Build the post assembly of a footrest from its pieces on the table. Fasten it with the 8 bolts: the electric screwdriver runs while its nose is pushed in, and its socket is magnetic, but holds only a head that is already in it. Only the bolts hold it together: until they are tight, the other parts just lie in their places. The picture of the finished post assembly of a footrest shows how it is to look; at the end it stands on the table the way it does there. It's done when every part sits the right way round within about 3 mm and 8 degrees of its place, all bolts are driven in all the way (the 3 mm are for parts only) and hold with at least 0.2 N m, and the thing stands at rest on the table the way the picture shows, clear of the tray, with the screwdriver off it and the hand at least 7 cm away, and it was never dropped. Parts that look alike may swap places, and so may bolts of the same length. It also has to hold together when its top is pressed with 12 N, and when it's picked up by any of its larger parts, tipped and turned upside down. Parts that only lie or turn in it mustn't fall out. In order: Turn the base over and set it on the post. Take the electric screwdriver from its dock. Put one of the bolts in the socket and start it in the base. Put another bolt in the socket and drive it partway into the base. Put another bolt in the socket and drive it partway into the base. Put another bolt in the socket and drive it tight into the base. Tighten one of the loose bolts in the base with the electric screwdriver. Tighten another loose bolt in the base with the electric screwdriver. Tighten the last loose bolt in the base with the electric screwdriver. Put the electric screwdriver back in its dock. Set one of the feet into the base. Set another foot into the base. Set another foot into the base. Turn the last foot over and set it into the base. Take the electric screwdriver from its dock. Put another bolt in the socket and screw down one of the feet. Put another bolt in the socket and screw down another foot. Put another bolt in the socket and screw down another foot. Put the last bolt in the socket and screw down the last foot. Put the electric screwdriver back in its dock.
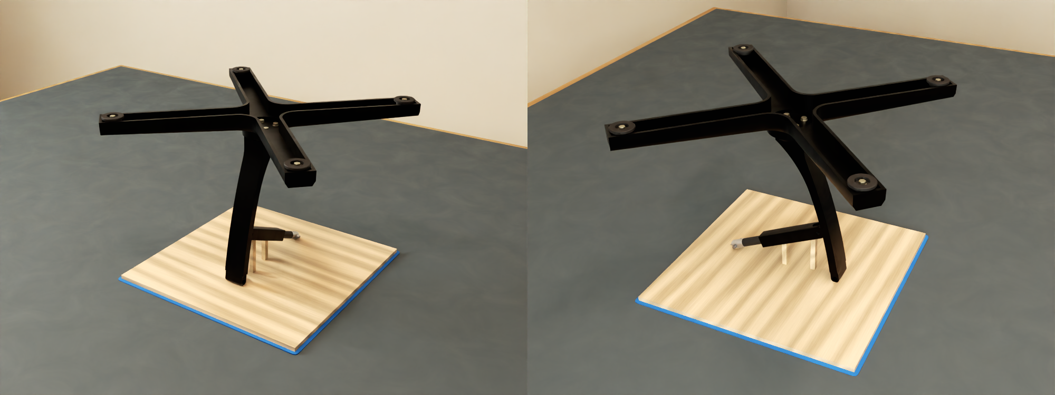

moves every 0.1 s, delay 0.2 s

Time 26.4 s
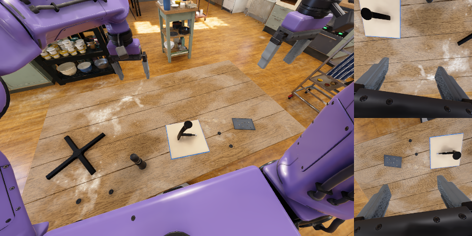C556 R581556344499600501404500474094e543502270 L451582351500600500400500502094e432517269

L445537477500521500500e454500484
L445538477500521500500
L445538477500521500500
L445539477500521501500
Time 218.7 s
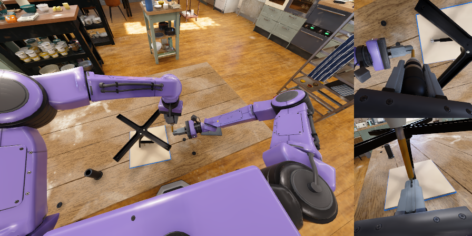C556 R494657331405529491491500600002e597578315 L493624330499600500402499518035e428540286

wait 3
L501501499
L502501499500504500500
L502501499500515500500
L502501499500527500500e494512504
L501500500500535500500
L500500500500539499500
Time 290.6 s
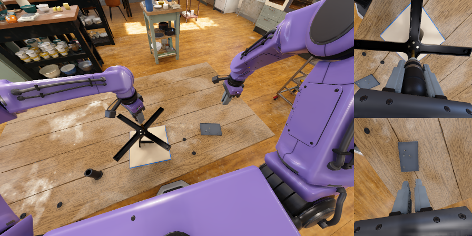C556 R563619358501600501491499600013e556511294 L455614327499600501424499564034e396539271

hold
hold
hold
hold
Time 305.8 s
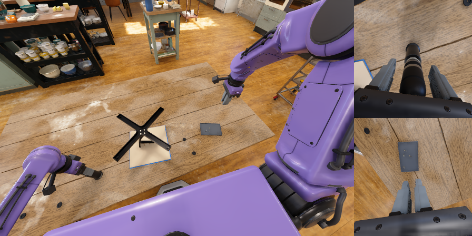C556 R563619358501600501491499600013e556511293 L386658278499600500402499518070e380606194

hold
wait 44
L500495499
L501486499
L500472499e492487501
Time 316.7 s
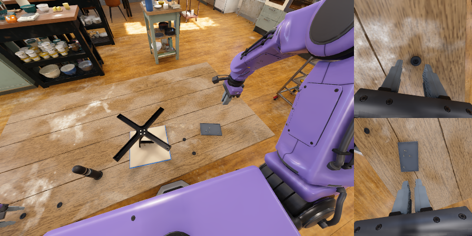C556 R563620358501600501491499600013e556511293 L310682234500600500492500400042e381607194

L503507497
L503507497
L503507498
L502507498
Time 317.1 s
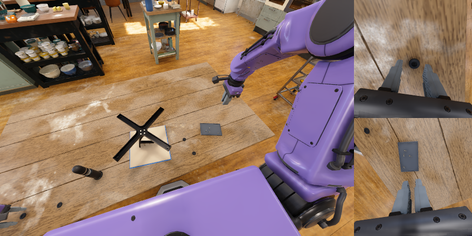C556 R563620358501600501491499600013e556511293 L311684233500600500492500400042e382608193

L501507499
L500507500
L499506500
L499505500
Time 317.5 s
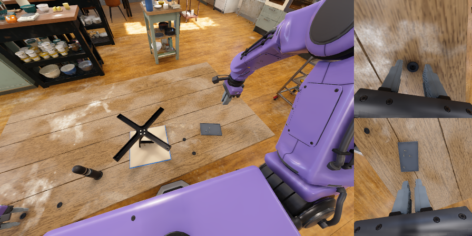C556 R563620358501600501491499600013e556511293 L311686233500600500492500400042e382609194

L500505500
L500505500
L500505500
L500504500e497496500
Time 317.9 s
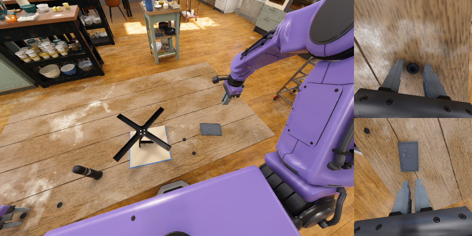C556 R563620358501600501491499600013e556511293 L311688233500600500492500400042e382609194

L500500500e500500500
hold
hold
hold
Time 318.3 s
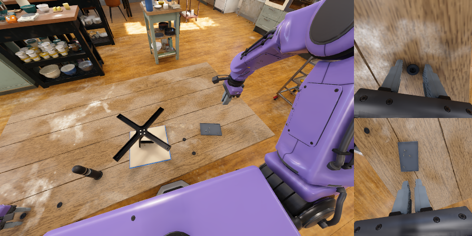C556 R563620358501600501491499600013e556511293 L311688233500600500492500400042e382609195

hold
hold
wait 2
L500500500500500500492
L500498500
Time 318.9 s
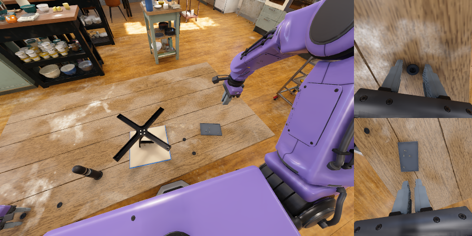C556 R563620358501600501491499600013e556511293 L311688233500600500492500400042e382609195

L500496500500500500490
hold
L500497500
hold
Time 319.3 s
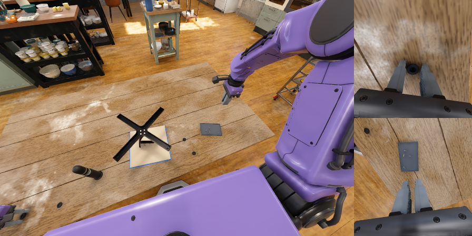C556 R563620358501600501491499600013e556511293 L311688233500600500492500400031e382609194

hold
hold
L500500500500500500469
hold
hold
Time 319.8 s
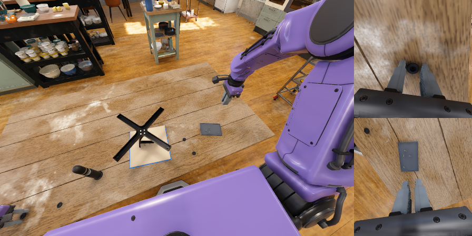C556 R563620358501600501491499600013e556511293 L311687233500600500492500400028e382609194

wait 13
L500499500
L500491501
L501478502
L508466511500502500500e501490487
L518458522500503500500
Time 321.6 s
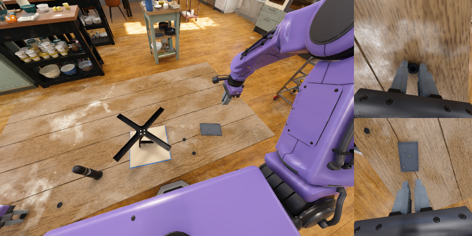C556 R563620358501600501491499600013e557511293 L311685233500600500492500400023e382608193

L529460534500504500500e502492487
L537465544500505499500
L543471549500506499500e498493497
L546475551500507499500
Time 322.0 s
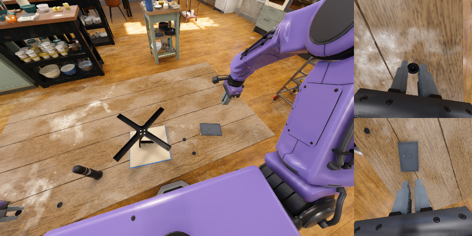C556 R563620358501600501491499600013e556511294 L316674240499600500489500401023e382605189

L547477552500507499500e492491505
L546478553500506499500
L545477554500506499500e484486516
L544476554500506499500
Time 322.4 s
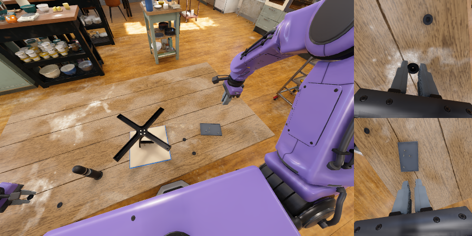C556 R563620358501600501491499600013e556511293 L331666256499600500482499402023e380601189

L544476553500507499500
L544475552501507499500e479471527
L545475552501507499500
L547474553501506499500e475439540
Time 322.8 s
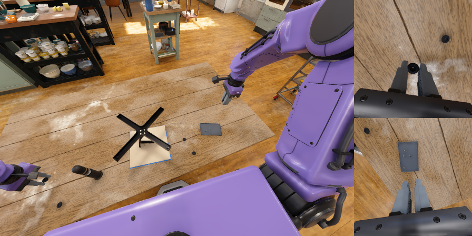C556 R563619358501600501491499600013e556511293 L346657275499600499474499403023e374593196

L546474552500506500500
L545474553500506500500
L544474553500506499500
L545474554501506499500
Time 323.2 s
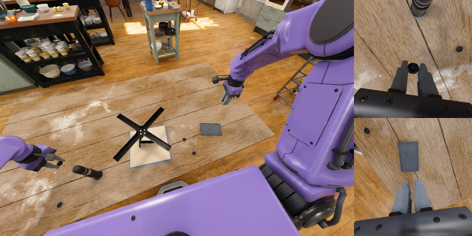C556 R563619358501600501491499600013e557511293 L361649292499600499467499406023e367570212

L547474555501506499500
L549475555501506499500
L548476554501507499500e520471557
L547477554501507499500
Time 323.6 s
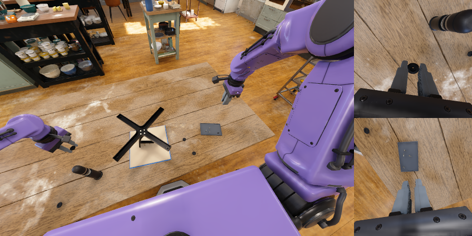C556 R563619358501600501491499600013e556511293 L375641309499600499461499408023e370550233

L546477554501507499500
L546477554501506500500e528486551
L547476554501506500500
L546476553501506500500
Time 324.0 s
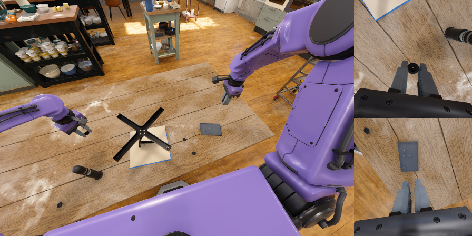C556 R563620358501600501491499600013e556511293 L388635324500600499455499411023e378544250

L546477552501506500500e534496545
L546479552501506499500
L539492544501506499500
L529509534
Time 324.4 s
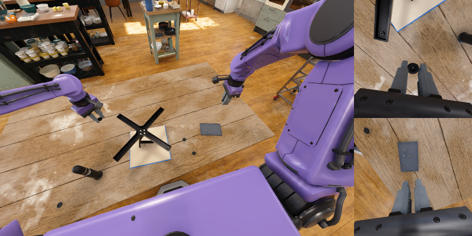C556 R563620358501600501491499600013e556511293 L405626342500600499448499414023e389542265

L517521521501503500500
L508523511
L502517504
hold
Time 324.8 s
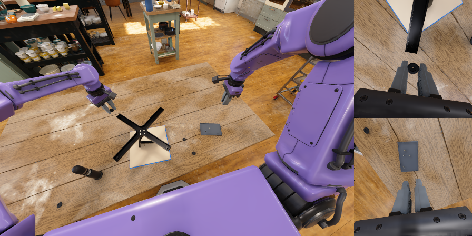C556 R563620358501600501491499600013e556511293 L412631351500600499445499417023e395546274

hold
L500501500
hold
hold
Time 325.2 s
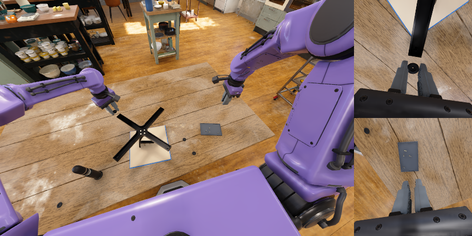C556 R563620358501600501491499600013e556511293 L412633351500600500445500417023e396546275

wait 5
L503501498
L508502494e498500498
L513503491
L516503489
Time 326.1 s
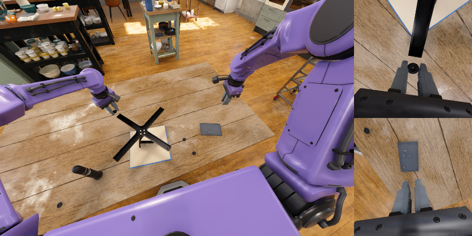C556 R563620358501600501491499600013e556511293 L413633351500600500445500417023e396546274

L515504490
L512504492
L508504495
L504503497
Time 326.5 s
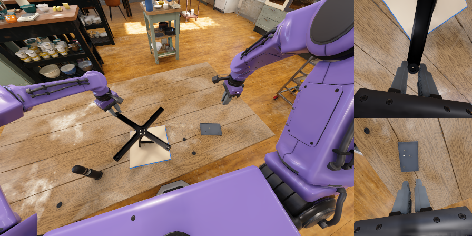C556 R563619358501600501491499600013e556511293 L418634348500600500445500417023e395545274

L502502498
hold
hold
hold
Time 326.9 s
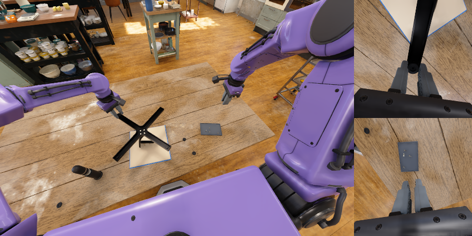C556 R563619358501600501491499600013e556511293 L419635347500600500445500417023e396545274

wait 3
L500501500
L500502500
L500504500
L500505500
L500505500
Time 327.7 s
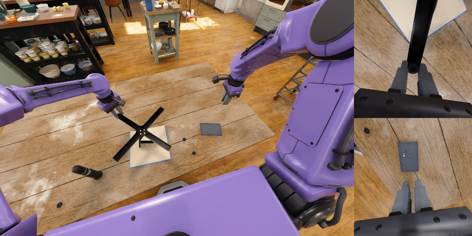C556 R563619358501600501491499600013e556511293 L419636347500600500445500417023e396545274

L500505500
L500505500
L500505499
L500500500
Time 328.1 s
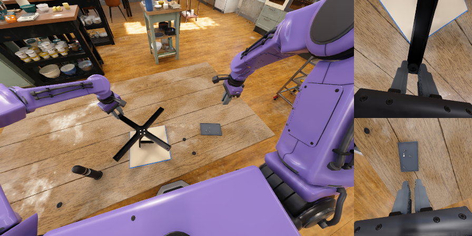C556 R563619358501600501491499600013e556511293 L419637347500600500445500417023e396546274

hold
hold
hold
hold
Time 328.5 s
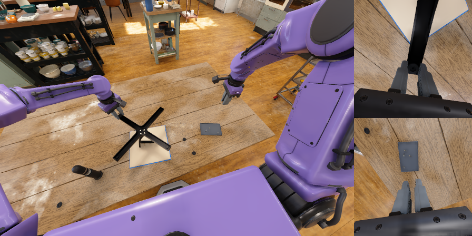C556 R563619358501600501491499600013e556511293 L419637347500600500445500417023e396545274

hold
hold
L500500500500500500515
L500500500500500500509
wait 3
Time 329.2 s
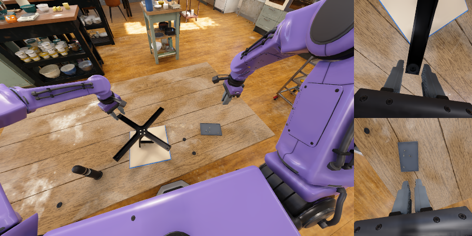C556 R563619358501600501491499600013e556511293 L419637347500600500445500417032e396545274

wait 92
L500496500
L500490500
L497479496500502500500
L493467488500506500500
L485467477500512500504
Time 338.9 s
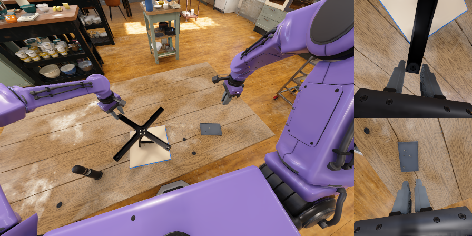C556 R563619358501600501491499600013e556511293 L419635347500600500444500417032e396544273

L477477466500518500500e471490463
L471489458500522500500
L468497455499524500500
L467499454499525500500
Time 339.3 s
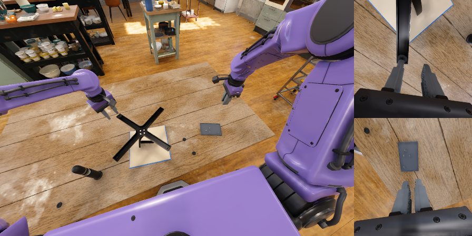C556 R563619358501600501491499600013e556511293 L413626338500600500431500427036e388540263

L468500452499526500500e466512450
L469500451499526500500
L470500451499526500500
L470501452499526500500
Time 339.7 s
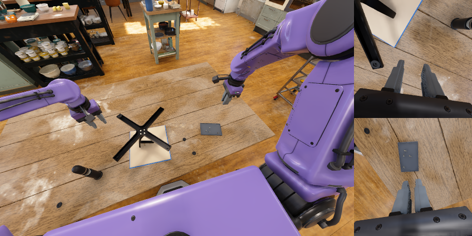C556 R563619358501600501491499600013e556511293 L402626323500600500414500449036e377542247

L470501452499526500500
L470500453499526500500e480538441
L470500453499526500500
L470500453499526500504
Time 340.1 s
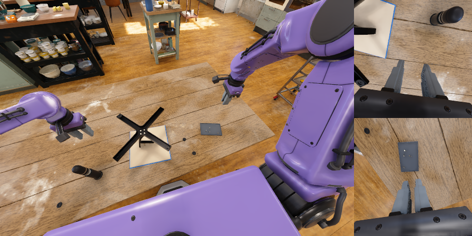C556 R563619358501600501491499600013e557511293 L392626308500600500403500475036e369551229

L470501454499526501500
L471502454499526501500
L472502454499526501500
L471501454499526500500
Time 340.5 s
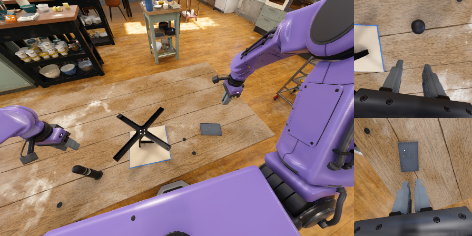C556 R563619358501600501491499600013e557511293 L383626293500600500400500504040e367571210

L470501453499526500500
L469501452499526501500
L469501452499526501500e525534466
L470501452499526501500e524521466
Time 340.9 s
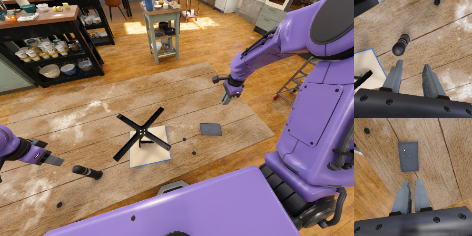C556 R563619358501600501491499600013e557511293 L373626278501600501405500532040e373593197

L470501452499525501500e523512466
L469501451499525501504e523506467
L469501451499525501500e522503469
L469505452499525501500e522504472
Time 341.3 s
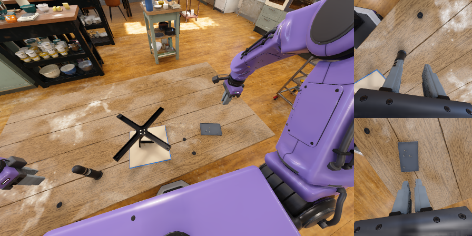C556 R563619358501600501491499600013e556511293 L363626261500600501420499560044e381599186

L470513453499525501500e524508475
L474525460499521501500e524512481
L481538472499515500500e522515486
L490547485499508500503e519514491
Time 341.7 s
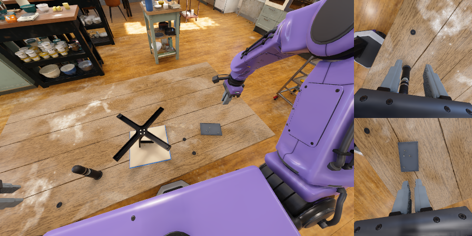C556 R563619358501600501491499600013e556511293 L353630248500600501438499579044e389602178

L496552494e515510493
L499553499499502501495e511505493
L500553500e507500493
L500552501e502495494
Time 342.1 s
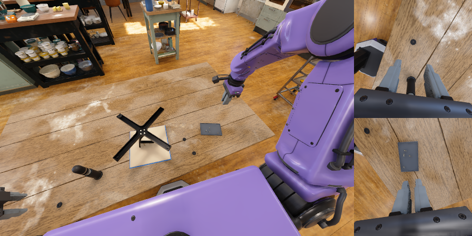C556 R563619358501600501491499600013e556511293 L352645245501600500442500582041e394606175

L499552500e499491495
L498552499e495488496
L498553499
L499550499
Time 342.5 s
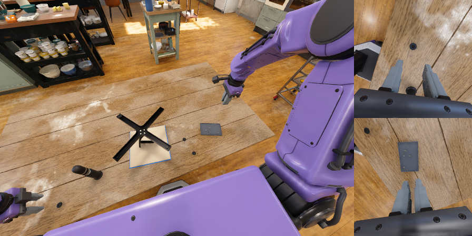C556 R563619358501600501491499600013e556511293 L352662246500600499443501582041e394603174

L499545499
L500536499
L500527499
L501517500
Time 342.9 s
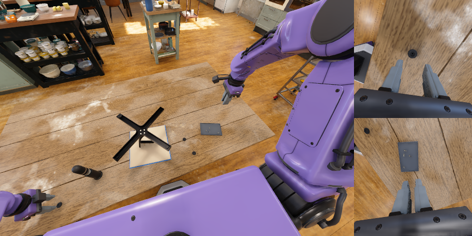C556 R563619358501600501491499600013e556510293 L351678245500600499443501582041e393604175

hold
L500503500
hold
hold
